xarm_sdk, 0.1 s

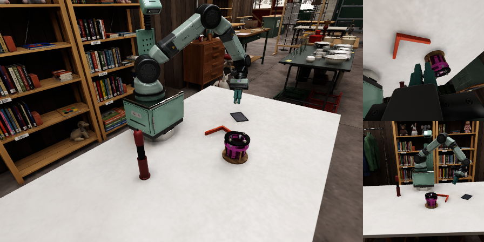R 329 302 172, 21 -52 -83, 97 21 11, 8. Camera 724 -660 628, -55 67 -50, 78 63 -3
arm.set_servo_cartesian([328.8, 301.8, 172.3, 172.5, 33.3, 98.2])
arm.set_gripper_position(73)

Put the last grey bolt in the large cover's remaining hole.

arm.set_servo_cartesian([339.5, 277.3, 177.8, 155.7, 32.4, 69.5])
arm.set_gripper_position(1)
